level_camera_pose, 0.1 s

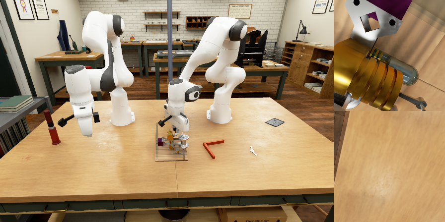R -349 444 722, 0 100 0, -37 0 93, 30. L 45 561 919, 0 100 -1, -50 1 87, 13. Camera 674, -1 43 90, 100 1 0
R413611431500600500463500593030 L511640480500600499450501587013

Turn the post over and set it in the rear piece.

L511641480500600499450501587000
